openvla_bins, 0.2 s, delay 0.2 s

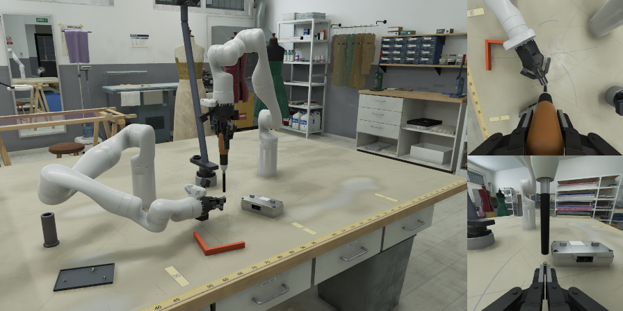R -49 170 1404, 59 -6 80, 80 16 -58, 1. L -36 -47 1363, 0 97 26, -46 -23 86, 36. Camera 599, 0 -96 -27

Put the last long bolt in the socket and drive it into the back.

128 128 128 128 128 128 0 128 129 129 128 154 135 59
